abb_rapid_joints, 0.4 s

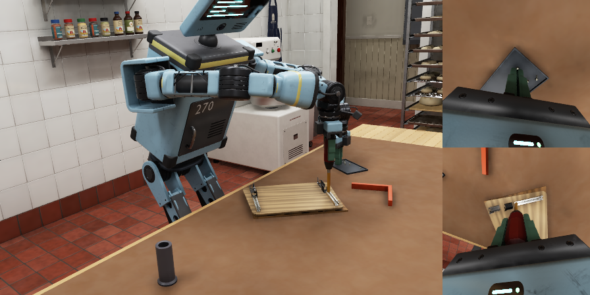R joints 118 -3 -105 57 101 -79 15, 567 42 915, 0 1 -100, 69 -72 -1, 30. L joints 87 65 -88 104 73 -72 40, 444 367 775, 1 0 -100, 4 100 0, 2. Torso joints 429. Base. Camera 1174 -1157 1352, -64 71 -29, 75 65 -6
T_ROB_R: MoveAbsJ [117.5,-3.2,-104.7,57.5,101.4,-79.0,15.2], vmax, fine, tool0;
T_ROB_R: g_MoveTo 30.5;
T_ROB_L: MoveAbsJ [87.4,64.6,-87.6,104.1,72.9,-71.7,39.9], vmax, fine, tool0;
T_ROB_L: g_MoveTo 1.9;
Set_torso [429.0];
Set_base [0.0,0.0,0.0];

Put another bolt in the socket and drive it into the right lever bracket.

T_ROB_R: MoveAbsJ [117.6,-3.2,-104.7,57.9,101.1,-78.8,15.8], vmax, fine, tool0;
T_ROB_R: g_MoveTo 0.4;
T_ROB_L: MoveAbsJ [87.1,64.5,-87.8,103.8,72.7,-71.4,39.8], vmax, fine, tool0;
T_ROB_L: g_MoveTo 0.0;
Set_base [0.0,0.1,0.0];
